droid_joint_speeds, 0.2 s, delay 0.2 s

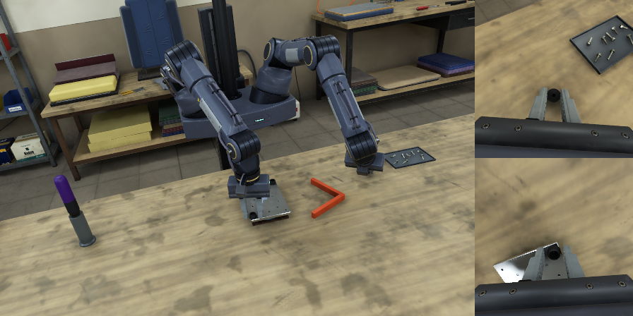R joints -9 72 -3 58 -21 55 41, 619 -97 41, 0 1 -100, -34 -94 -1, 30. L joints -1 77 -20 54 -27 81 149, 512 325 19, -50 42 -75, 64 77 0, 20. Torso joints 536. Base. Camera 1398 -246 688, -85 14 -50, 23 97 -12

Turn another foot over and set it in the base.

[0.00, 0.00, 0.00, 0.00, 0.00, 0.00, 0.00, 0.73, 0.04, -0.38, 0.08, 0.51, 0.05, -0.58, 0.01, 1.00, 0.000, 0.000, 0.000, 0.00]
